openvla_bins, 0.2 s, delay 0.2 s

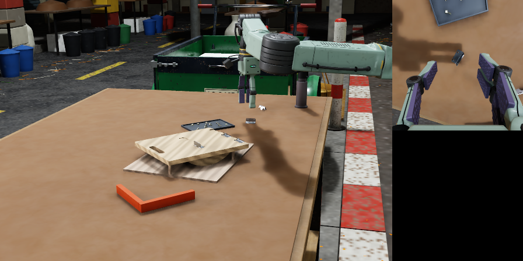R 173 -98 1777, 2 96 28, -20 -27 94, 66. Base. Camera 483, -2 -96 -28

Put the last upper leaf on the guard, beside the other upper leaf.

137 136 132 128 127 128 85 128 128 128
